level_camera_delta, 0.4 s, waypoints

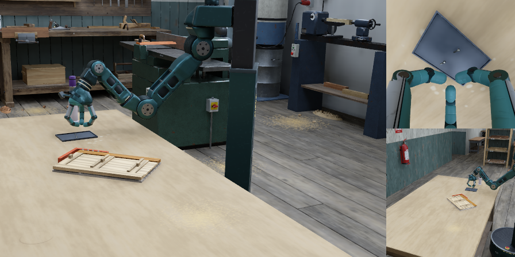R -436 543 2030, -1 100 1, 78 0 63, 19, tips 0 -17 136, 15 9 136, -16 9 137. Base. Camera 593, 1 26 97, 100 -3 0

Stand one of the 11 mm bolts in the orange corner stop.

R494500516498509499500t500499500i500500500m500501499
